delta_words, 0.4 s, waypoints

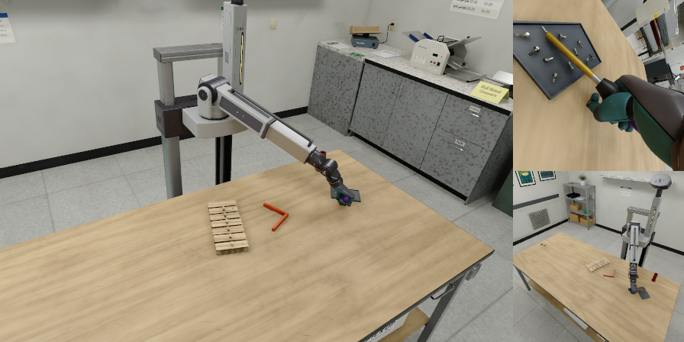R 487 1053 1318, -6 96 -28, 100 7 3, 0, tips 36 64 102, 19 31 73, 5 29 74, -8 26 68, -20 28 68. Base. Camera 1815, 4 55 84, 100 -6 0

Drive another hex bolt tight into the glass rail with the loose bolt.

R right 1 up 1 away 4 tipaway 0t499501499i501500496m500500500r500501495l502500486
